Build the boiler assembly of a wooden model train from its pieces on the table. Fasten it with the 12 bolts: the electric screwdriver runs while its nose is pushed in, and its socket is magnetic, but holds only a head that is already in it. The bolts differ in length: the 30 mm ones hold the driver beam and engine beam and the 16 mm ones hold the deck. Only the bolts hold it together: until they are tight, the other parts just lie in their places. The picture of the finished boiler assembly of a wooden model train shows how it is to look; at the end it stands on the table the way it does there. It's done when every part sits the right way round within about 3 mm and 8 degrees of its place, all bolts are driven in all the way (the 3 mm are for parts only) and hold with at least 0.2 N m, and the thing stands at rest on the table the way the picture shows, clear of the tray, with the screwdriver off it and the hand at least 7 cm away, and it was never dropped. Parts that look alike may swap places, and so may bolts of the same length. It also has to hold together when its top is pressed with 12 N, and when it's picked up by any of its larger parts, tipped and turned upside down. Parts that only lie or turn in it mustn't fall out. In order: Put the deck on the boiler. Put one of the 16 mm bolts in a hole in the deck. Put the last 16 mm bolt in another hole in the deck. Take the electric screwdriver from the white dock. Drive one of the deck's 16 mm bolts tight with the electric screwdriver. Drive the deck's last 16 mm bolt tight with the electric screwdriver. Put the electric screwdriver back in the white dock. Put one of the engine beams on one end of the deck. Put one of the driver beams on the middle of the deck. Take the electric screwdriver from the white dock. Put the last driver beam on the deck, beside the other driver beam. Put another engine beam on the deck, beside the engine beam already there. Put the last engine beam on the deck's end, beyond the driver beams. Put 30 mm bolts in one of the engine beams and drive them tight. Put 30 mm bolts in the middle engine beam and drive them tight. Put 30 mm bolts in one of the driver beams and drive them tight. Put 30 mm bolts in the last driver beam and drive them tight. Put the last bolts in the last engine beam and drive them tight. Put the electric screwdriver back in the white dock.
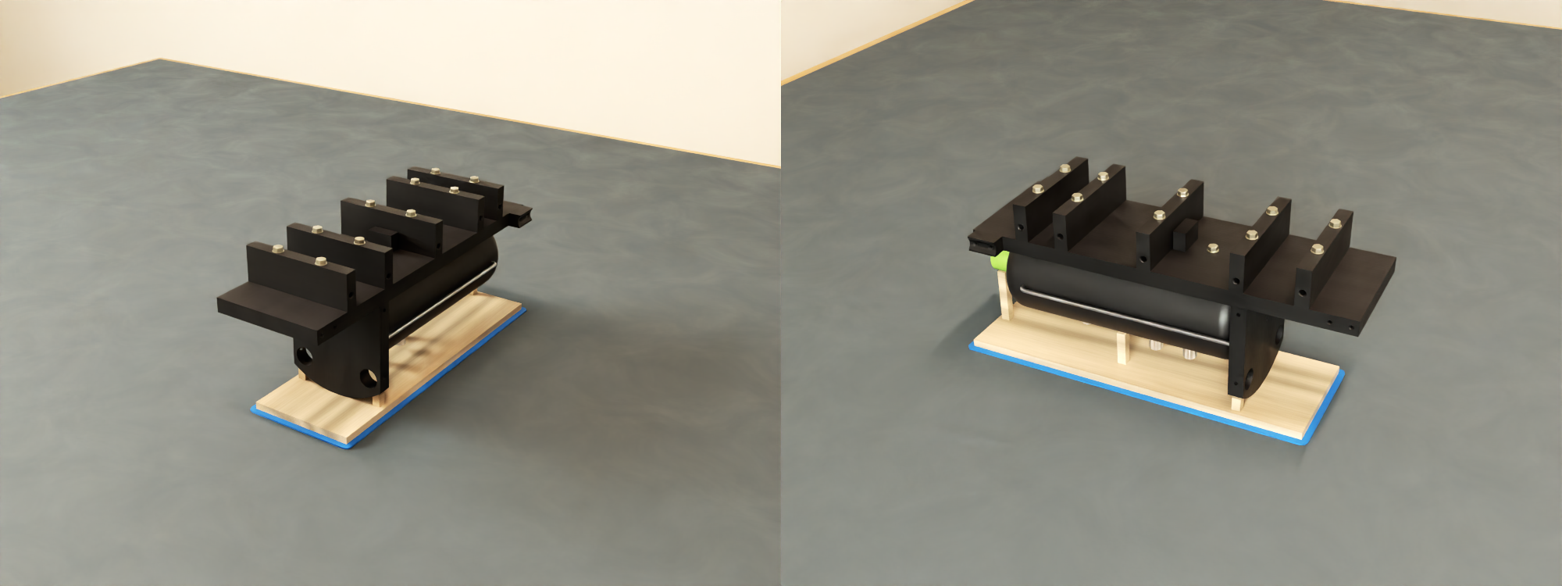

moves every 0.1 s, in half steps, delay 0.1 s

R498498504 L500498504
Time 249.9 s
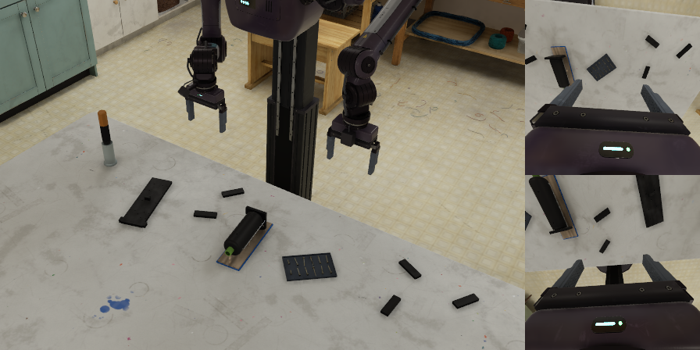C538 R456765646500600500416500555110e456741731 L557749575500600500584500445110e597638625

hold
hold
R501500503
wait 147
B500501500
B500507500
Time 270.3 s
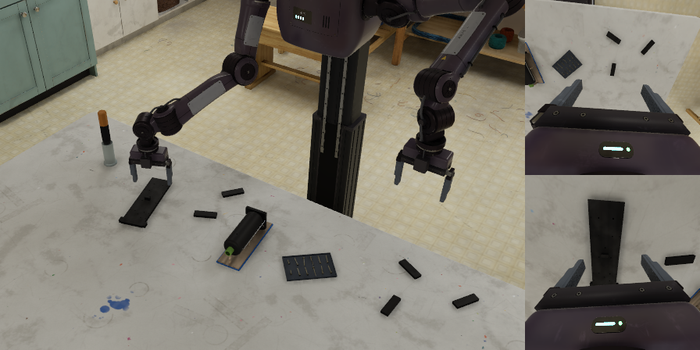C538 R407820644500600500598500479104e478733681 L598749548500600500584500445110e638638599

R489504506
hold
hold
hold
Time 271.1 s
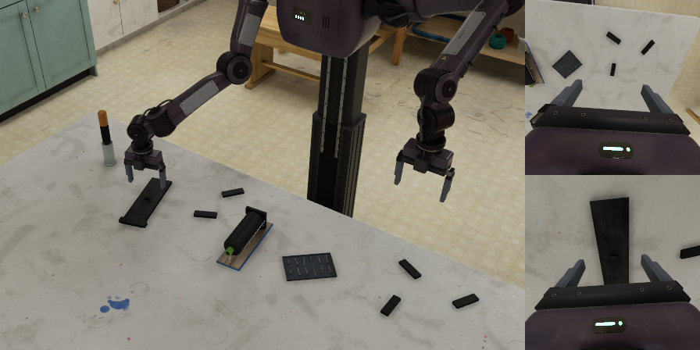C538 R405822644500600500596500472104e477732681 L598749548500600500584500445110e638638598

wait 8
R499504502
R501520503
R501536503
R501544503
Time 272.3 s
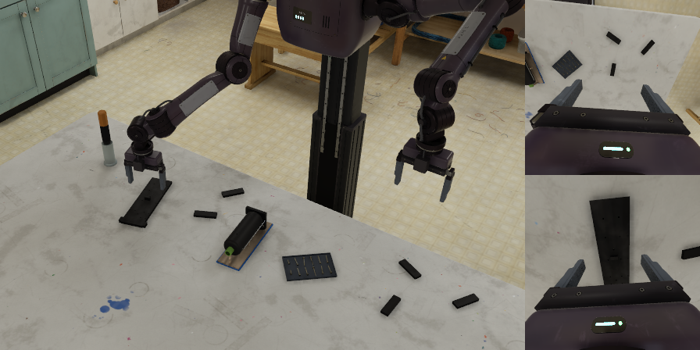C538 R405825644500600500596500472104e475731680 L598749548500600500584500445110e638638599

R502544501
R502536501
R501528503
R501524503
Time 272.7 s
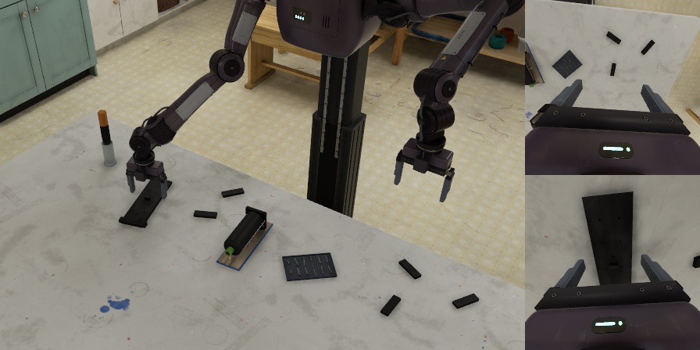C538 R405834644500600501596500472104e469729679 L598749548500600500584500445110e638638599

R500518504
hold
hold
hold
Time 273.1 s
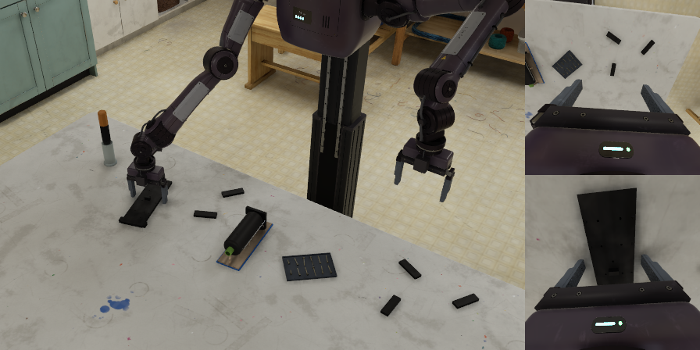C538 R405837644500600500596500472104e466727678 L598749548500600500584500445110e638638599

R503498503500500500460
R501498503500500500460
R501498503500500500460
hold
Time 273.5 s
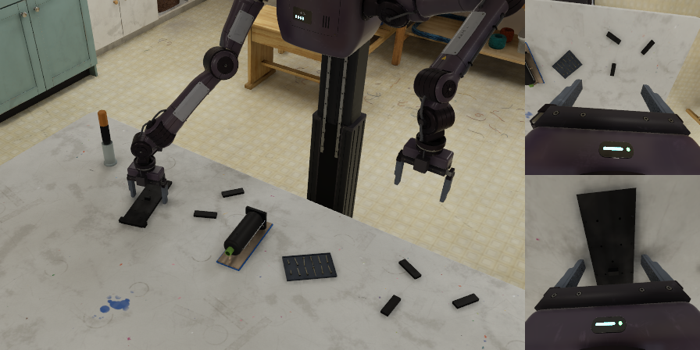C538 R405838644500600501596500472104e466727678 L598749548500600500584500445110e638638599

hold
R500498504500500500460
R500498504500500500460
R500498504500500500490
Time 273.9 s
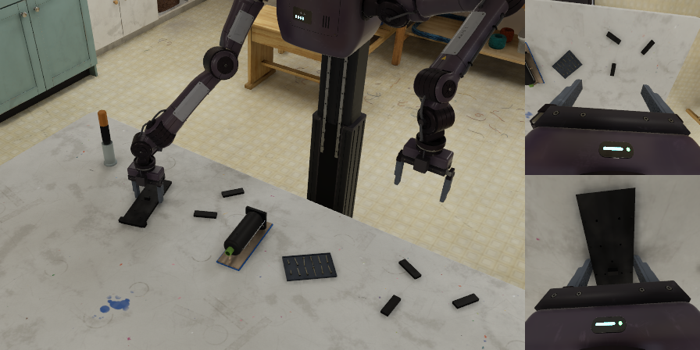C538 R405838644500600501596500472074e466727678 L598749548500600500584500445110e638638599

R501498503500500500490
R501498503500500500490
hold
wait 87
R501486503
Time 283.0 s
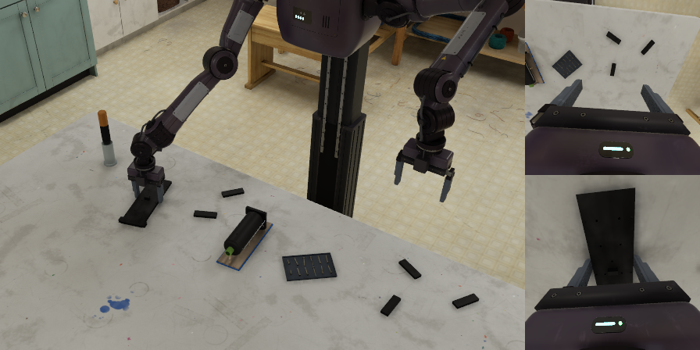C538 R405838644500600501596500472074e466727678 L598749548500600500584500445110e638638599

R501470503e528516506
R500454504
R501442503
R499430502
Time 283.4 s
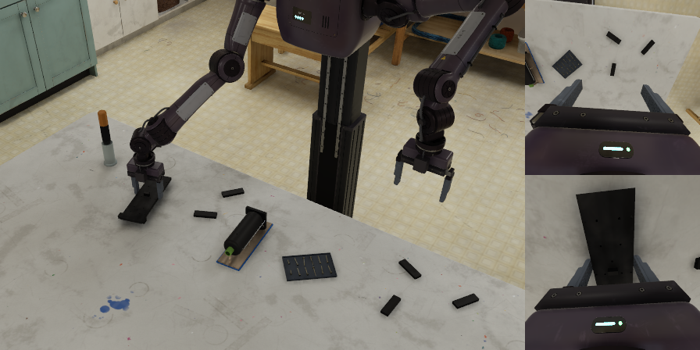C538 R405830644500600501596501472074e475732680 L598749548500600500584500445110e638638599

R501420503
R502422501
R499432502
R498448504
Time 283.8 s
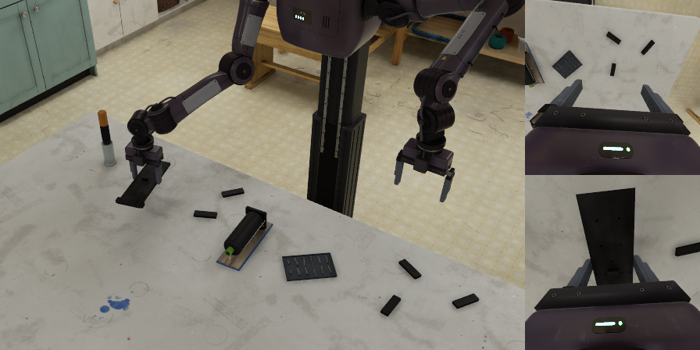C538 R406814644499600500596501472074e479734683 L598749548500600500584500445110e638638598

R498464504
R498482504
hold
R499498502
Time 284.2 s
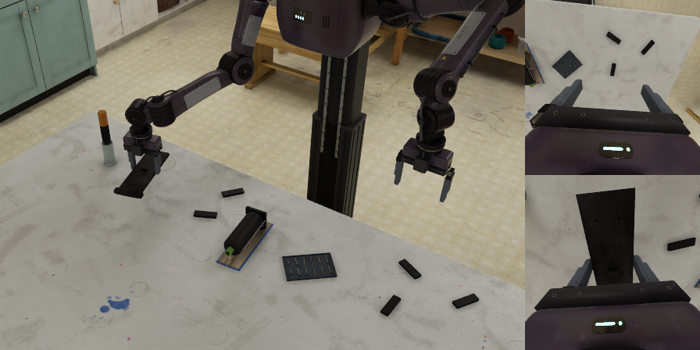C538 R405807644500600501596500472074e478735685 L598749548500600500584500445110e638638598

hold
hold
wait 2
B500504500
B500513500
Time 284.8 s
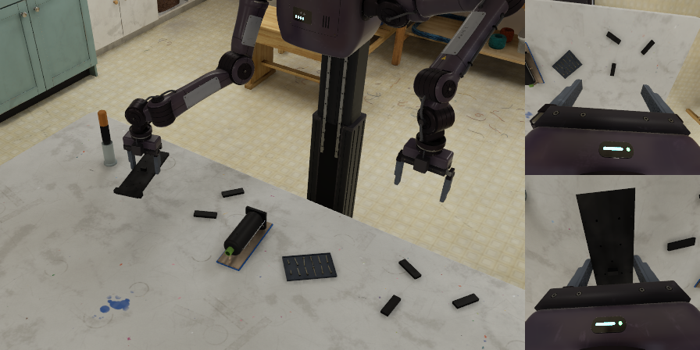C538 R405807644500600501596500472074e479735684 L598749548500600500584500445110e638638598

B500525500
B500536500
B500544500
B500549500
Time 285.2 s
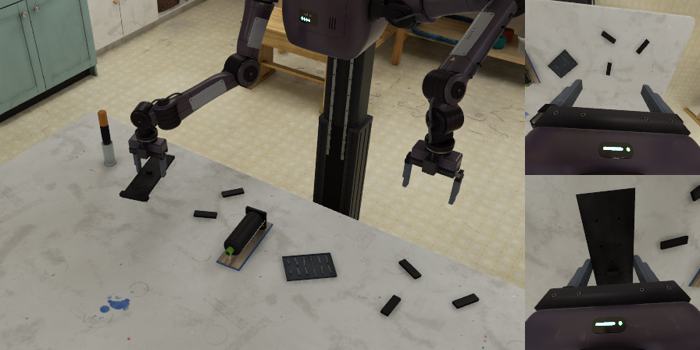C538 R415808638500600500596500472074e491735677 L607748542500600500584500445110e650638590

B499551500
B499549500
B500545499
R495500507498500499500 B500538499
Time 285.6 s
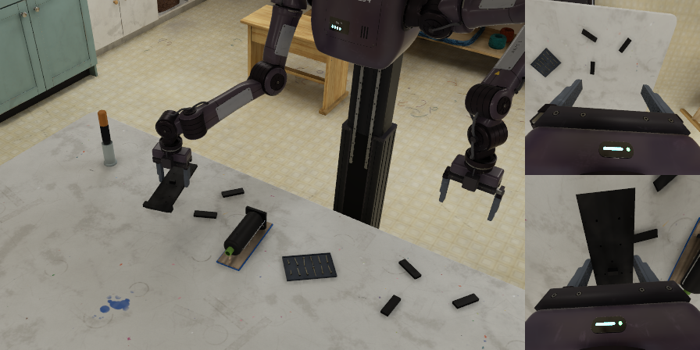C538 R435807625499600501596501472074e509735665 L628749529499600500584501445110e668638579

B500530500
B500519500
hold
hold
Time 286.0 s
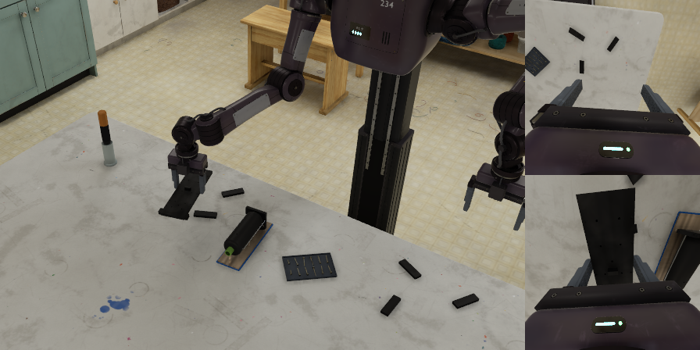C538 R444807619499600501596501472074e517735660 L637749523499600500584501445110e676638573

hold
hold
hold
hold
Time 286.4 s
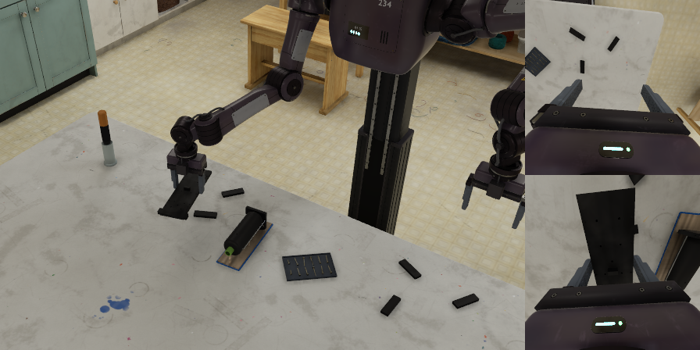C538 R442808620500600500596500472074e516735660 L635748524500600500583500445110e675638574

hold
hold
hold
hold
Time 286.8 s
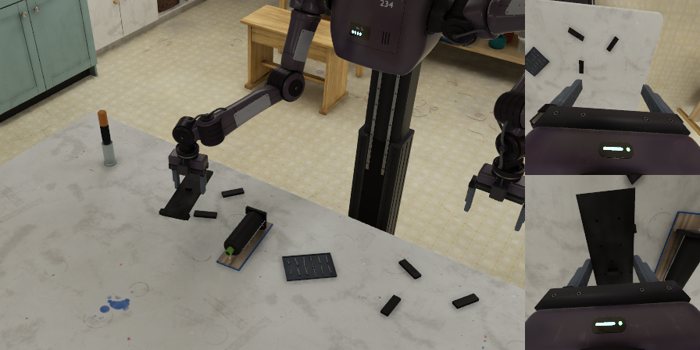C538 R444807619500600500596500472074e517735660 L636749523500600500584500445110e676638574

hold
hold
R502498501 L503500503
R502506501e497506497 L503506503
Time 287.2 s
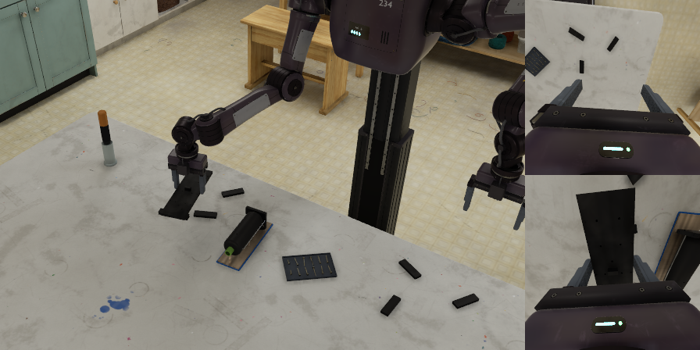C538 R443807620500600500596500472074e516735660 L636749524500600500584500445110e676638574

R501522503e497520497 L500520504e495524496
R500536504e497536497 L500536504e495538496
R499544502e497546497 L498544504e495548496
R499546502e496548498 L499544502e495548496
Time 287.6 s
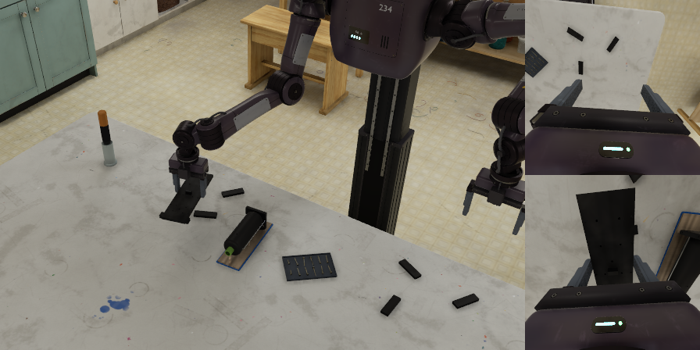C538 R444814620500600500596500472074e517742660 L636755524500600500584500445110e676646573

R501540503e496544498 L501538503e495542498
R501524503e495530496 L502524505
hold
R498498504 L500498504
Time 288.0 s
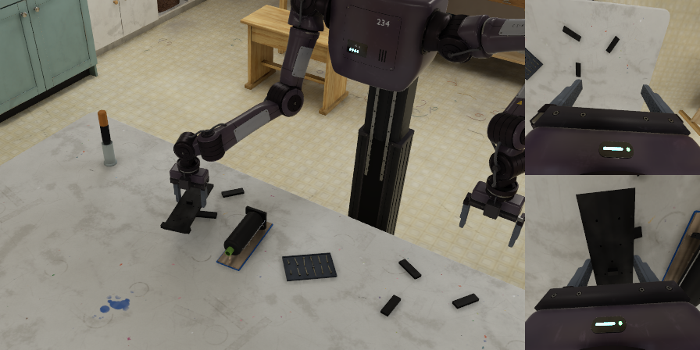C538 R444821619500600500596500472074e517749660 L636762523500600500584500445110e676652574

R498500504
hold
hold
hold
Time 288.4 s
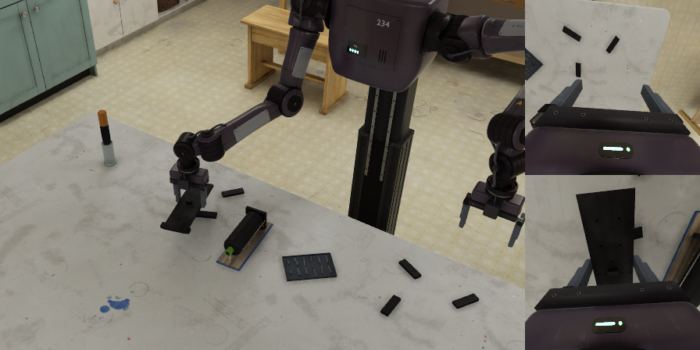C538 R443821619500600500596500472074e516748660 L636762524500600500584500445110e676652574

hold
hold
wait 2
R512494499500502500500
R528486495500506500500
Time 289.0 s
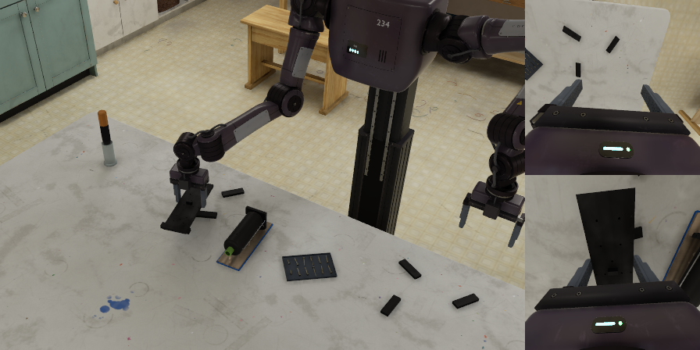C538 R444821619500600500596500471074e517749660 L636762524500600500584500445110e676652574

R548476491500510500500
R565468487500514500500
R573466484500516500500
R570470485500516500500e502510536
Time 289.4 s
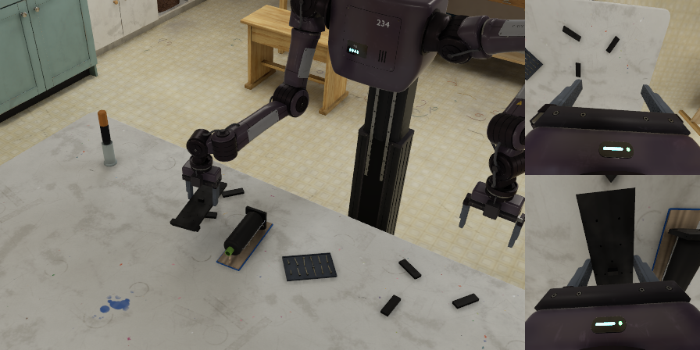C538 R458814616499600500592501462074e522751666 L636763524500600500584500445110e676652574

R556476487501512498500
R538482493501508498500e492504529
R519490497501506498500
R505496502
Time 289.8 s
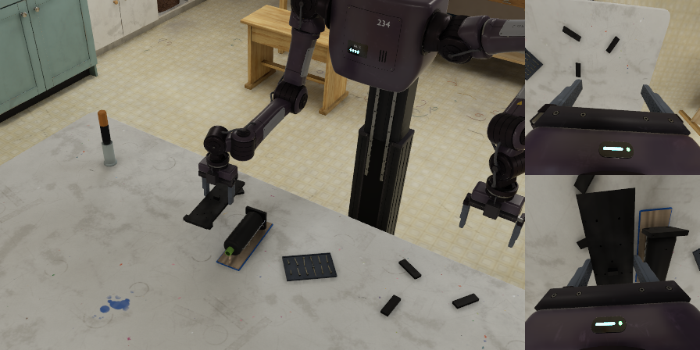C538 R467811613499600501590501456074e521753673 L636762524500600500584500445110e676652573

R501498503
hold
hold
hold
hold
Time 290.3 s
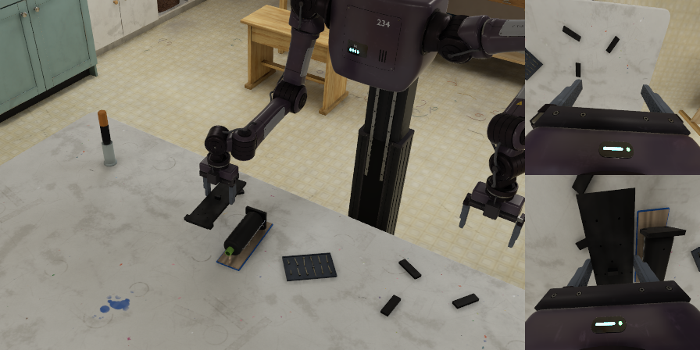C538 R467811613500600501589501455074e521753673 L636762524500600500584500445110e676652574

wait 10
R501498503
R512500497
R529500489
R550500481499500502500e516506509
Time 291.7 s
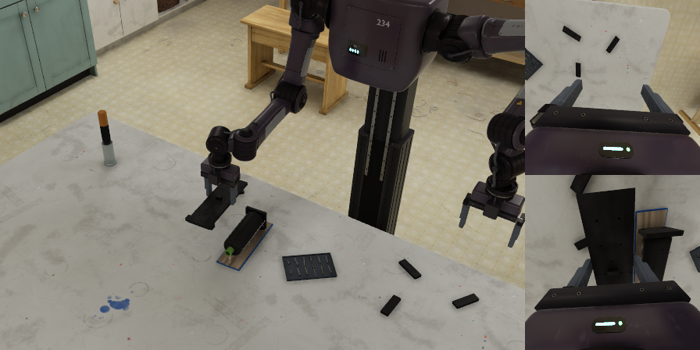C538 R470811612500600501589501455074e521753673 L636762524500600500584500445110e676652574

R564500474
R572502471
R571502468498498499500e520502500
R558506473
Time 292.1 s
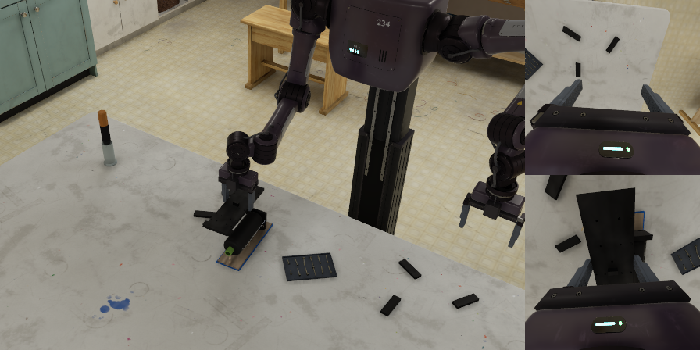C538 R485812605499600501590501456074e525754675 L636763524500600500584500445110e676652574

R543510482
R526514492
R510520498
R504514502
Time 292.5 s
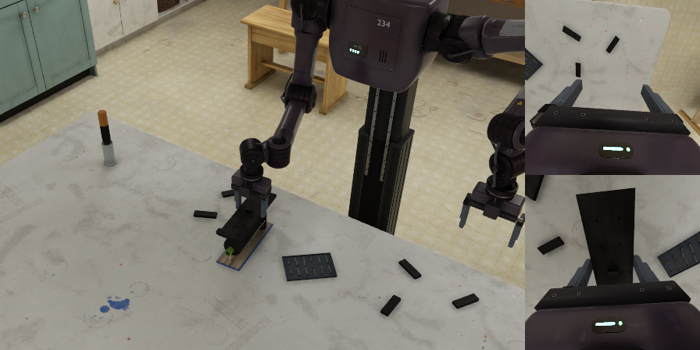C538 R491815602499600500590501456074e531754673 L636762524500600500584500445110e676652574

hold
R498498504499500502500
hold
hold
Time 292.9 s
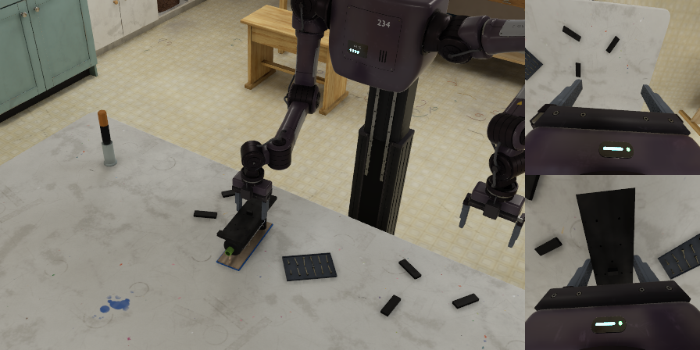C538 R491816602499600500590501456074e532754673 L636762524500600500584500445110e676652574

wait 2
R499502502
R499504502
R501504503
R500504504
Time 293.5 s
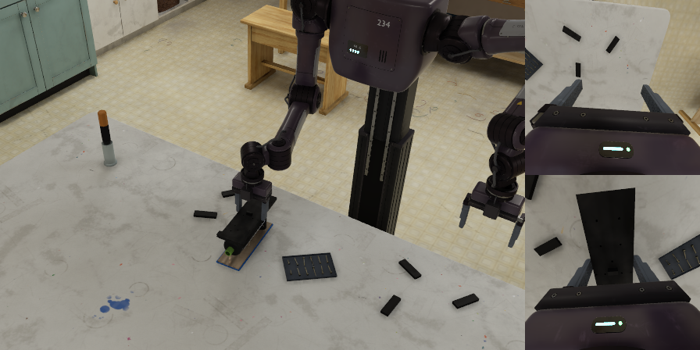C538 R491817602499600500590501456074e533754672 L636763524500600500584500445110e676652574

hold
R498504504
hold
hold
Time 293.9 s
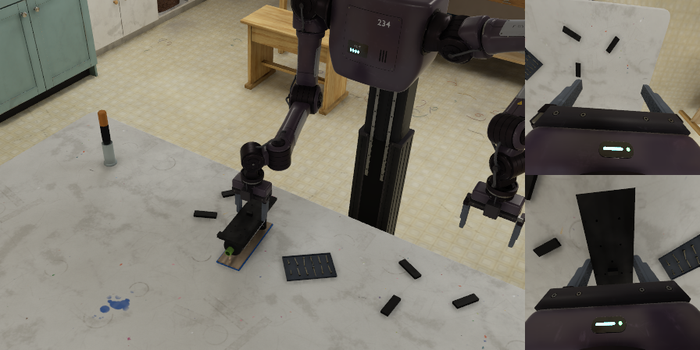C538 R492817602500600500590501456074e533754672 L636763524500600500584500445110e676652573

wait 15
R497500501
R496498498
hold
hold
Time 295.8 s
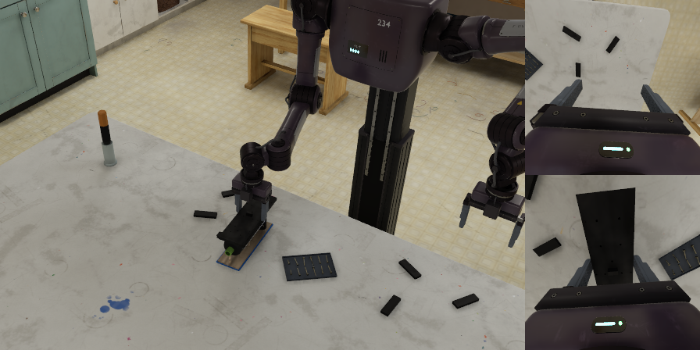C538 R491817601499600501590501456074e533754671 L636762524500600500584500445110e676652573

hold
R498498504
R497498503
R497498501
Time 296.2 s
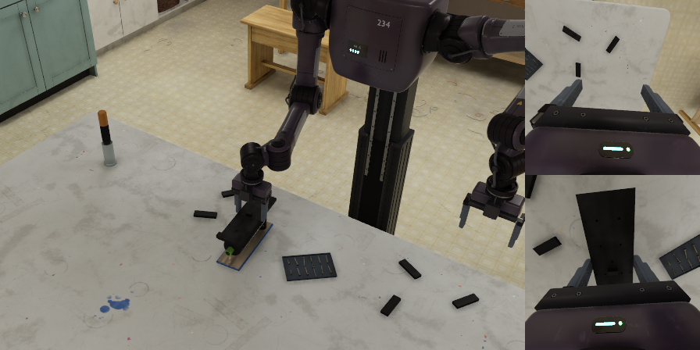C538 R491817601499600500590501456074e533754671 L636762524500600500584500445110e676652574

R498500499
R501500498
R502500501
R503500503
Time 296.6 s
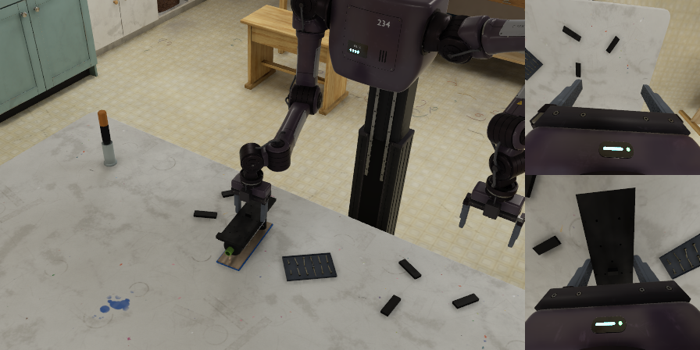C538 R491817601499600501590501456074e533754671 L636762524500600500584500445110e676652574

R502500505
R501500507
R499498506
R498500505
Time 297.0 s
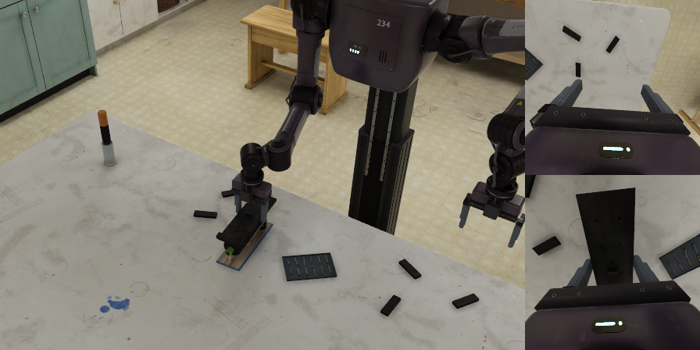C538 R491817601498600500590501456074e533754671 L636763523500600500584500445110e676652574

R496500505
R497500501
hold
R500500500
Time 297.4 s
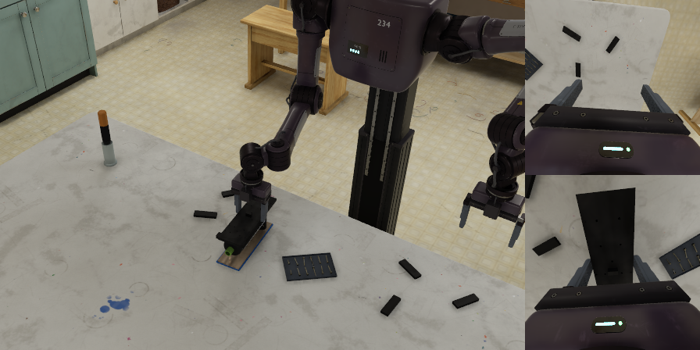C538 R491817601499600500590501456074e533754671 L636762524500600500584500445110e676652574

R502500501
R504498502
R503498503
R502500505
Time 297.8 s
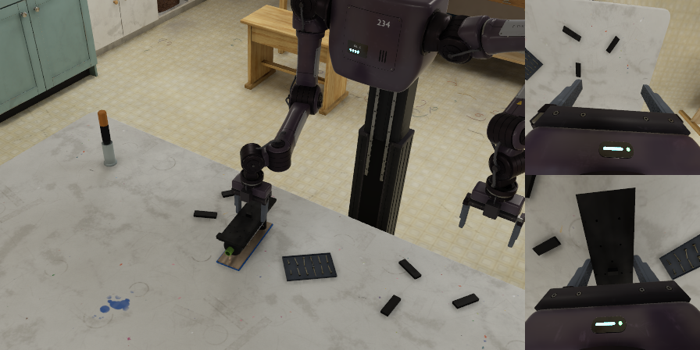C538 R491817601498600500590502456074e533754671 L636762524500600500584500445110e676652573

R499500506
R497500507
R496500505
R495500502
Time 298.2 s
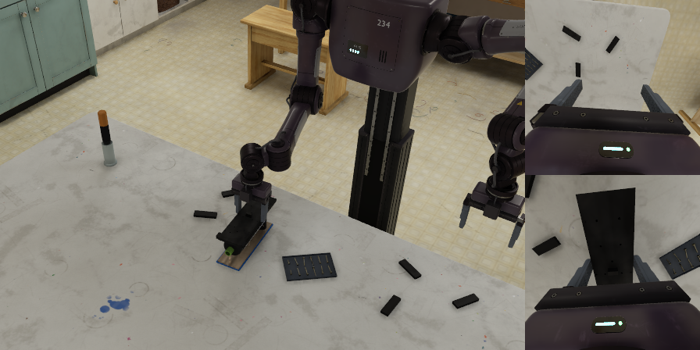C538 R491817601499600500590501456074e534754671 L636763523500600500584500445110e676652574

R497500501
R499500497
R501500498
R501500503 L499498502
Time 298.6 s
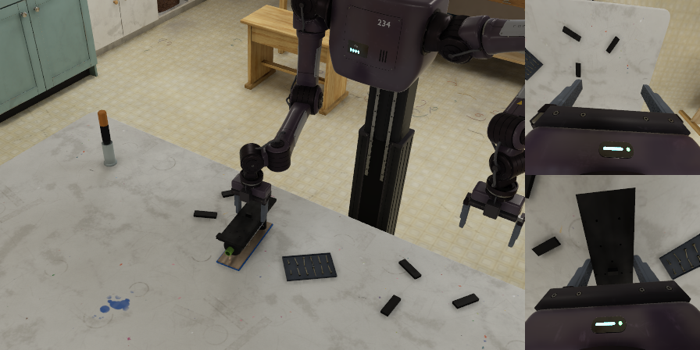C538 R491817601499600501590501456074e533754670 L636762524500600500584500445110e676652573

hold
hold
hold
hold
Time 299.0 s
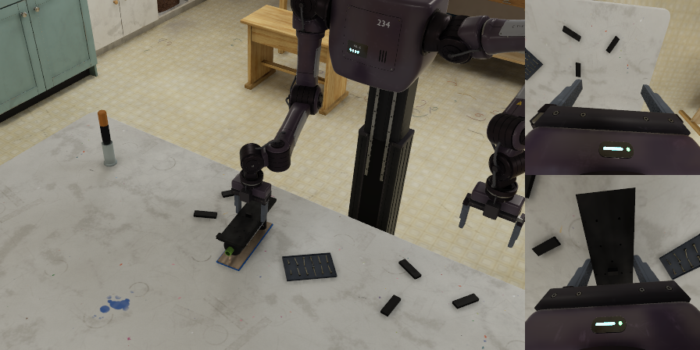C538 R491817601499600500590501456074e533754671 L636762523500600500584500445110e676652573

hold
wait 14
R499502502499500502516
hold
hold
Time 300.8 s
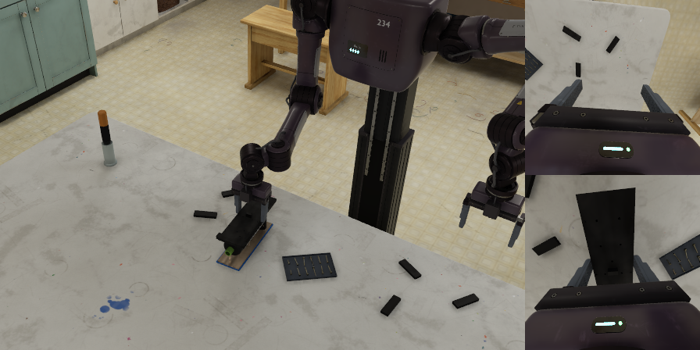C538 R491817601499600500590501456074e533754671 L636762524500600500584500445110e676652573

hold
hold
hold
R500498504
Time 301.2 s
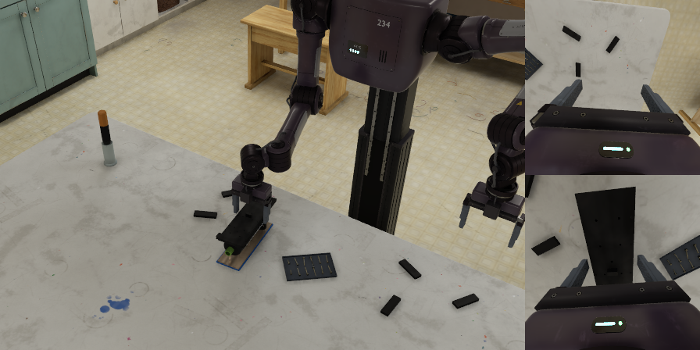C538 R491818601498600500590502456090e534754671 L636762523500600500584500445110e676652573

hold
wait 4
R499498502
hold
hold
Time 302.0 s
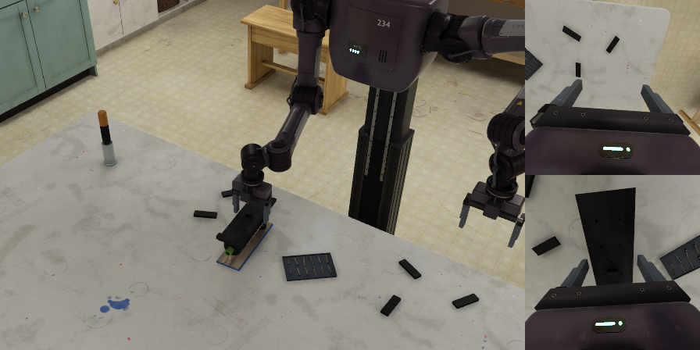C538 R491818601498600500590502456090e534754671 L636762524500600500584500445110e676652573

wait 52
R499486502
R498468504
R486458516499500497500
R470460533
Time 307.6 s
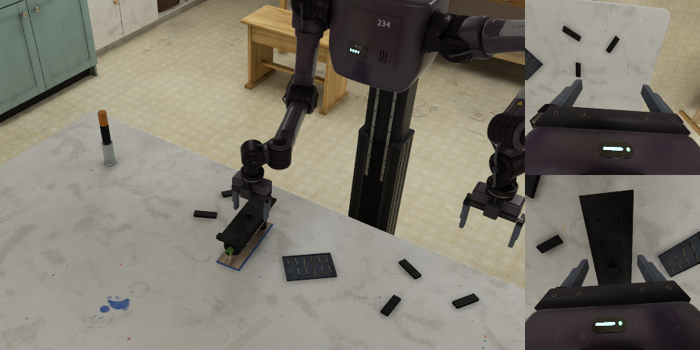C538 R490812602498600500590501456090e527754674 L636763523500600500584500445110e676652573

R453468552e464502547
R440480566
R435484572
R434486571
